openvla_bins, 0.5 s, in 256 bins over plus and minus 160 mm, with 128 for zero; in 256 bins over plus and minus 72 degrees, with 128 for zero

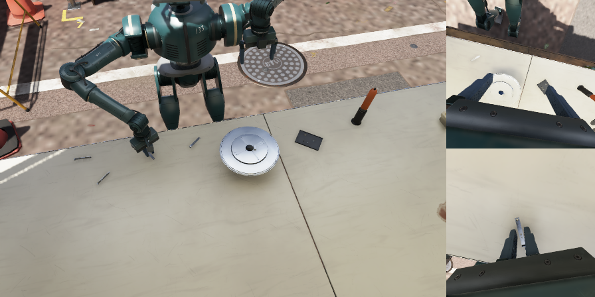R -330 17 1350, 0 57 82, -73 56 -38, 16. L 132 -355 1184, 0 56 83, 98 -18 12, 110. Base. Camera 1914, 0 -56 -83

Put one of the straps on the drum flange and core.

133 137 135 128 128 128 37 128 128 128 128 128 128 255 128 128 128
